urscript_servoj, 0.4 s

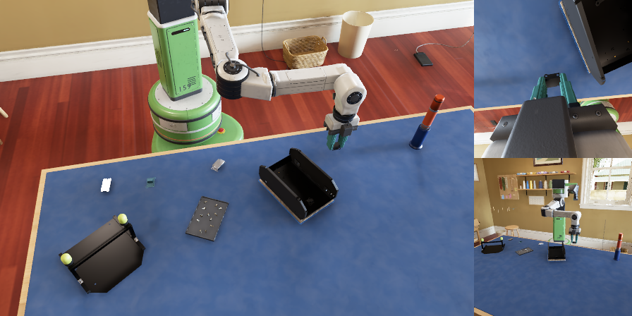R joints 24 81 -91 93 81 -90 85, 891 161 890, 1 0 -100, -25 -97 0, 29. Torso joints 376. Base. Camera 1489 -558 1819, -57 33 -75, 49 87 0
servoj([0.4129, 1.4153, -1.5799, 1.6311, 1.4082, -1.5672, 1.4751])
rq_move(177)
set_torso([0.376])
set_base([0.000, 0.000, 0.0000])

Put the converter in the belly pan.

servoj([0.6760, 1.4044, -1.6130, 1.8548, 1.4012, -1.5777, 1.1955])
rq_move(254)
set_torso([0.382])
set_base([0.000, 0.000, -0.0001])
